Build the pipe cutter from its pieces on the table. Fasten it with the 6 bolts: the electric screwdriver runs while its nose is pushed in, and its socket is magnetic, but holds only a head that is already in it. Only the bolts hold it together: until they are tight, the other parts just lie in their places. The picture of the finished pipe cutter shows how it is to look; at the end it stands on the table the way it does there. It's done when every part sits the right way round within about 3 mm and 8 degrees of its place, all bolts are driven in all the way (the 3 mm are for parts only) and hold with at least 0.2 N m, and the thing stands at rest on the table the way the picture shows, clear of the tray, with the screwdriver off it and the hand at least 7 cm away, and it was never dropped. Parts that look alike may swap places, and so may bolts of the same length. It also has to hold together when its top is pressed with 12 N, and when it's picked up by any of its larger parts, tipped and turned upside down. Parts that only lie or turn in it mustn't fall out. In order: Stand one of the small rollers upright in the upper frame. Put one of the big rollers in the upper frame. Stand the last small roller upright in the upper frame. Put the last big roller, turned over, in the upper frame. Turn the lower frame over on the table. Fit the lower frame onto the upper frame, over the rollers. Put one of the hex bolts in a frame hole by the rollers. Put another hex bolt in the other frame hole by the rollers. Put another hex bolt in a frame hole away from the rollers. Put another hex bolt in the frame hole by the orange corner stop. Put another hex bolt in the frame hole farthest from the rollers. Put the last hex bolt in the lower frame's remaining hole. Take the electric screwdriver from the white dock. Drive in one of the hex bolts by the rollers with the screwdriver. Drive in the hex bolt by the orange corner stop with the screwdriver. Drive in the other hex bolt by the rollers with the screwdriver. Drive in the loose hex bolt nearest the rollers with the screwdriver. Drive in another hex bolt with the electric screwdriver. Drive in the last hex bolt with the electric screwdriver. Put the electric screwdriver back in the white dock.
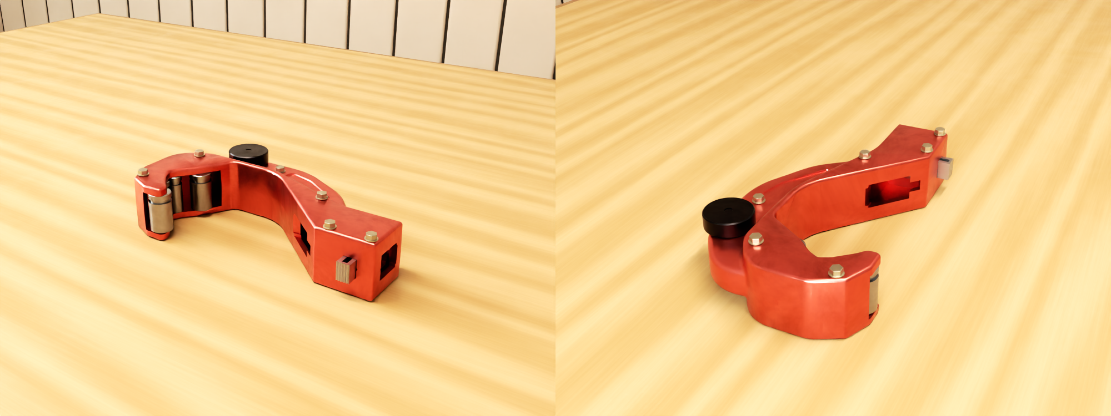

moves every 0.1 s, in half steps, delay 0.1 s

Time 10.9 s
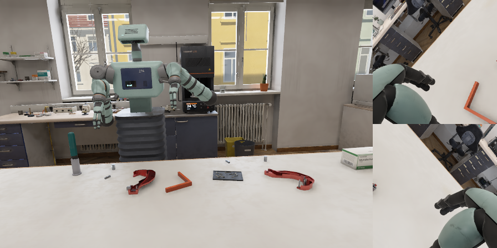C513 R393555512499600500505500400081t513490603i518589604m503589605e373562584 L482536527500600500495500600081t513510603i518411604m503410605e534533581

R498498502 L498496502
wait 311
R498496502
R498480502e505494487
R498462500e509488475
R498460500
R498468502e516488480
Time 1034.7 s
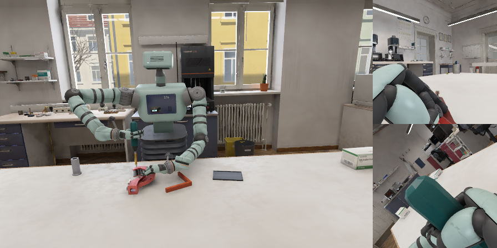C513 R439569526584502555554511417000t511538601i517536603m503538602e344522555 L443614492413550503532550580000t517463568i515464603m505463562e519597574

hold
R502498504
R503500508
Li500504499
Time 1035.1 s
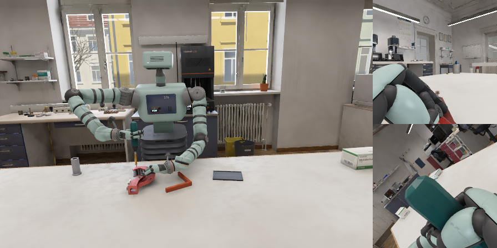C513 R439569526584502555554511417000t511538601i517536603m503538602e344523555 L443614492413550503532550580000t517463568i515464602m505463562e519597574

Li500504498
R502496504 Li501505498
Li501504498
hold
hold
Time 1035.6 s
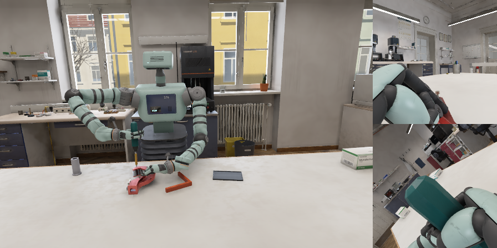C513 R440570527584502555554511417000t511538601i517536603m503538602e343523555 L443614492413550503532550580000t517463568i516466602m505463562e519597574

Li500502499
Li499502499
hold
Rt514524487
hold
Li499502499
Li499501499
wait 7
Li499502499
Li500502499
Li500503499
hold
R502498502
R502500502
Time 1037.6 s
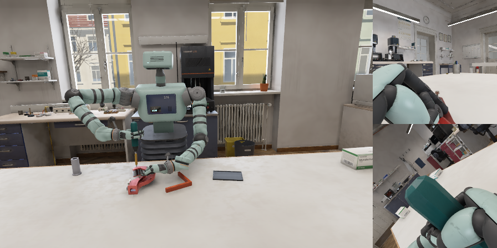C513 R440570527584502555554511417000t511538601i517536603m503538602e343523555 L443614492413550503532550580000t517463568i515465602m505463562e519597574

R502500502
R502500504 Li499502499
R502502504 Li499501499
R502502502
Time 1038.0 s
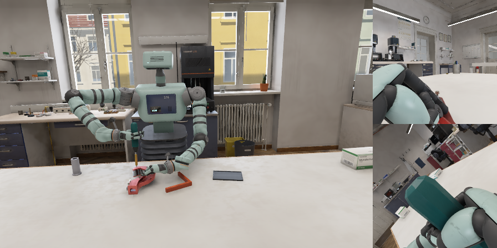C513 R440571527584502555554511417000t511538601i517536603m503538602e344523555 L443614492413550503532550580000t517463568i515465602m505463562e519597574

R500504502 Li499501499
R498506502
hold
R500504500
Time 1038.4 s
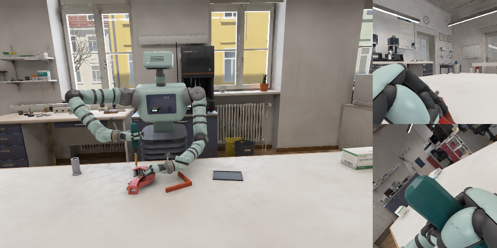C513 R439572527584503555554511417000t511538601i517536603m503538602e344524554 L443614492413550503532550580000t517463568i515465602m505463562e519597574

hold
R500502502
Li500503499
R500502500
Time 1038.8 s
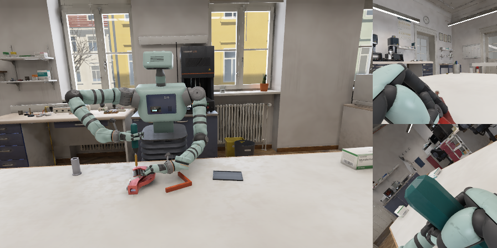C513 R439572527584503555554511417000t511538601i517536603m503538602e344524554 L443614492413550503532550580000t517463568i515465602m505463562e519597574

hold
hold
R502502502
hold
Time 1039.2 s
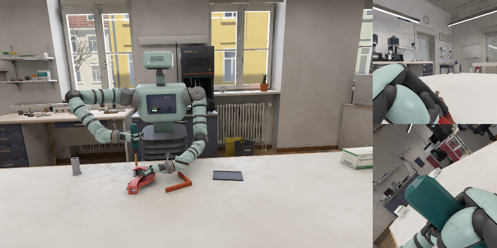C513 R439572527584503555554511417000t511538601i517536603m503538602e344524554 L443614492413550503532550580000t517463568i515465602m505463562e519597574

Li500502499
R502502502 Li499501499
hold
hold
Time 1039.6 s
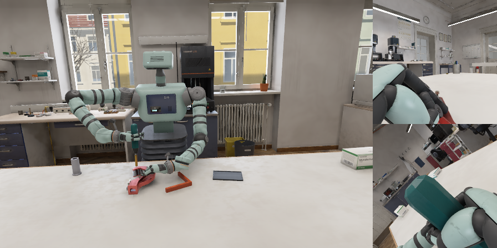C513 R439573527584503555554511417000t511538601i517536603m503538602e344525554 L443614492413550503532550580000t517463568i515465602m505463562e519597574

hold
hold
hold
R502502502 Li500502499
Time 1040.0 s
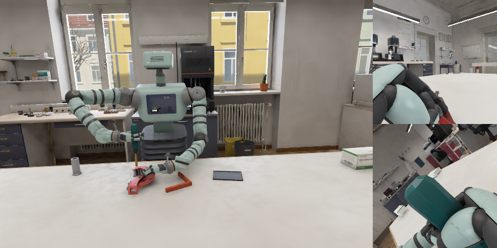C513 R439573527584503555554511417000t511538601i517536603m503538602e344525554 L443614492413550503532550580000t517463568i515465602m505463562e519597574

hold
R500504502 Li500503499
hold
R500504502
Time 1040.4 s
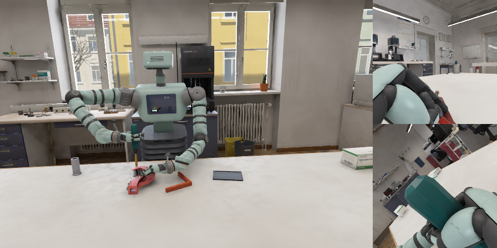C513 R439573527584503555554511417000t511538601i517536603m503538602e344525554 L443614492413550503532550580000t517463568i515465602m505463562e519597574

hold
R500502500
hold
R500502502 Li500502499
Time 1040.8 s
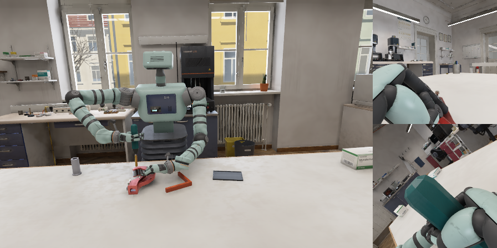C513 R439573527584503555554511417000t511538601i517536603m503538602e344525554 L443614492413550503532550580000t517463568i515465603m505463562e519597574

hold
R500504502 Li499501499
hold
R502504500t515524486 Li499501499
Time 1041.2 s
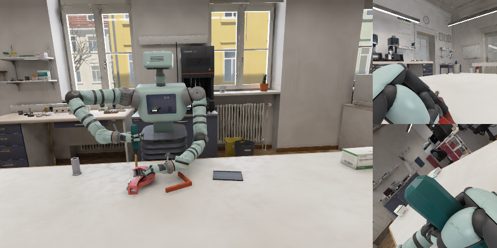C513 R439574528584503555554511417000t511538601i517536603m503538602e344525554 L443614492413550503532550580000t517463568i515465602m505463562e519597574

hold
hold
hold
Li500502499
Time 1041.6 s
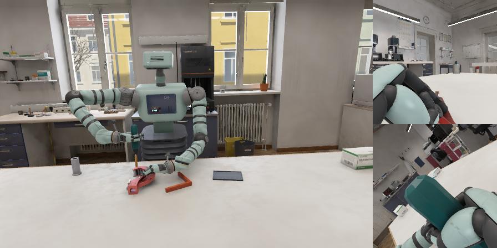C513 R439574527584503555554511417000t511538601i517536603m503538602e344525554 L443614492413550503532550580000t517463568i515464602m505463562e519597574

R500504502
R502504502 Li500503499
R502504502
Li500504498
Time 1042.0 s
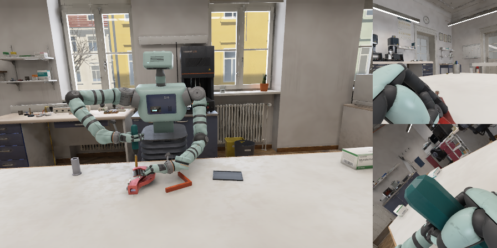C513 R440574527584503555554511417000t511538601i517536603m503538602e344525554 L443614492413550503532550580000t517463568i515465602m505463562e519597574

hold
hold
hold
hold
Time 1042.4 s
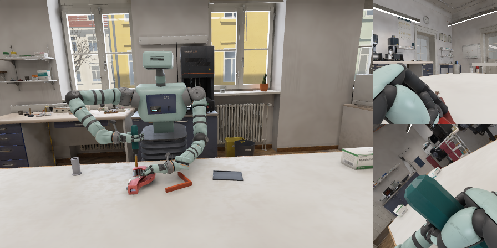C513 R439574527584503555554511417000t511538601i517536603m503538602e344525554 L443614492413550503532550580000t517463568i515465602m505463562e519597574

hold
hold
hold
Rt504521488i498485491
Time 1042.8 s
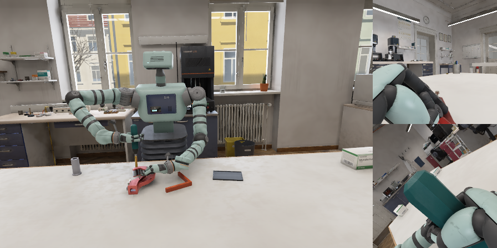C513 R439574527584503555554511417000t513543599i517533601m504535600e344526554 L443614492413550503532550580000t517463568i515466602m505463562e519597574

Rm500499500
Li501503499
hold
Li501504498
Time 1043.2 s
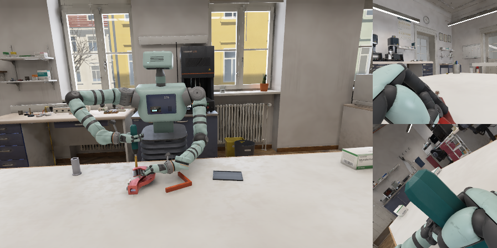C513 R439574527584503555554511417000t512544599i517533601m504533599e344526554 L443614492413550503532550580000t517463568i516466602m505463562e519597574

Rm500501501 Li499501499
Rt505517490 Li499502499
Li498500500
Li500502499
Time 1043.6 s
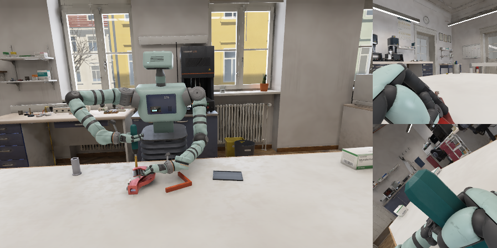C513 R439574527584503555554511417000t512544599i517533601m504532598e344526554 L443614492413550503532550580000t517463568i516467602m505463562e519597574

Li500501499
hold
Li499501500
hold
Rt504517490i498486491
Li500501499
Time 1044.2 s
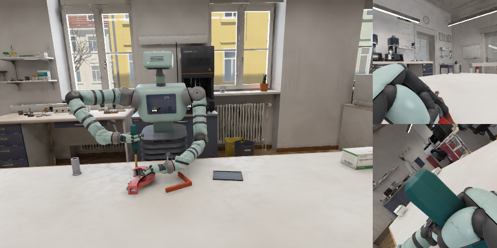C513 R439574527584503555554511417000t512544599i517533601m504532598e344526554 L443614492413550503532550580000t517463567i515466602m505463562e519597574

Li500502498
Li499500499
Li498498500
hold
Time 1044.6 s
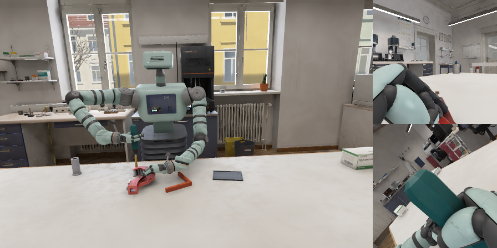C513 R439574527584503555554511417000t512544599i517533601m504532598e344526554 L443614492413550503532550580000t517463568i515465602m505463562e519597574

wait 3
Li499502499
R500502502 Li499500500
Li500504499
R500502504 Li499502499
R502504504 Li500503498
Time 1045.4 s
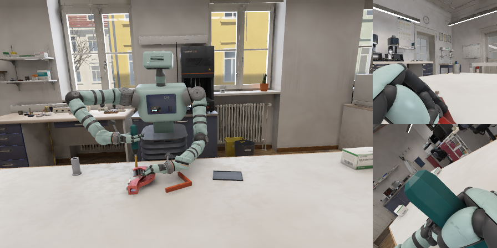C513 R439575527583503555554511417000t512544599i517533601m504532598e344526554 L443614492413550503532550580000t517463568i515464603m505463562e519597574

Li501504498
R502504502 Li500504498
hold
Li501505498
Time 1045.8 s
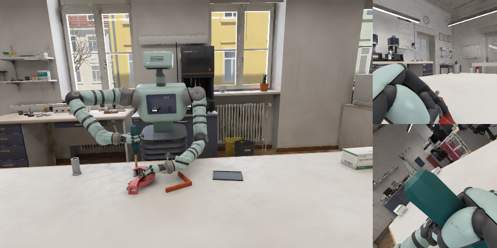C513 R440575528584503555554511417000t512544599i517533601m504532598e344526554 L443614492413550503532550580000t517463568i515465602m505463562e519597574

Li501505497
Rt503516491 Li501506497
Li501505497
Li501505498
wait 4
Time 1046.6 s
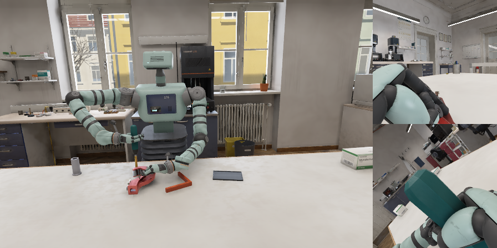C513 R440575528584503555554511417000t512544599i517533601m504532598e344526554 L443614492413550503532550580000t517463568i516468601m505463562e519597574

hold
hold
Li501503498
hold
Li500502499
Li500501499
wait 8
Li500502499
hold
hold
Li500503499
hold
hold
Ri498485491
hold
Li500502499
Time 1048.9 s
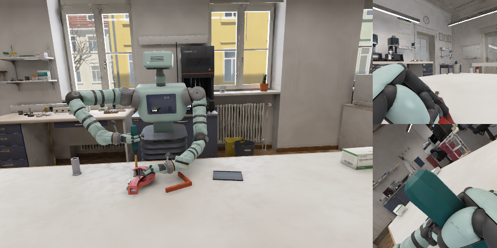C513 R440575528584503555554511417000t512544599i517533602m504532598e344526554 L443614492413550503532550580000t517463568i516468601m505463562e519597574

Rt503516492i498485490 Li500501499
hold
Li499500500
Rt503517491
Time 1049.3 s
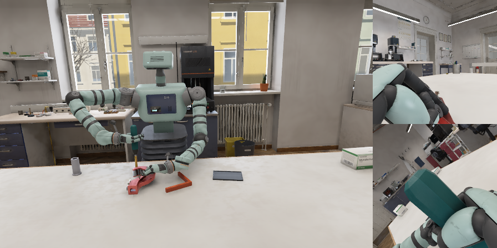C513 R440575528584503555554511417000t512543599i517532601m504532598e344526554 L443614492413550503532550580000t517463568i516467601m505463562e519597574

hold
hold
Li499499500
hold
hold
Li499499500
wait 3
Li499500500
hold
Li500501500
hold
hold
Li500501499
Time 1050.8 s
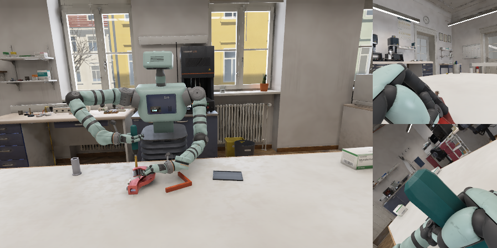C513 R440575528584503555554511417000t512543599i517532601m504532598e344526554 L443614492413550503532550580000t517463568i516467601m505463562e519597574

R500494500
R502484500
R502474500
R500462500
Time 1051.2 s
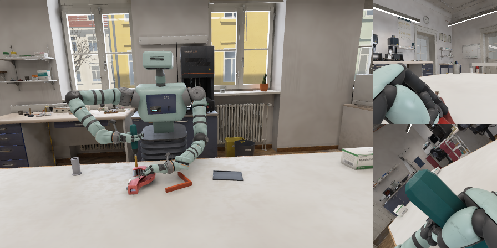C513 R439573527584503555554511417000t512543599i517532601m504532598e344525554 L443614492413550503532550580000t517463568i516467601m505463562e519597574

R500464482 Li500501500
R503478451 Li500502500
R507490431e536494464
R508494425
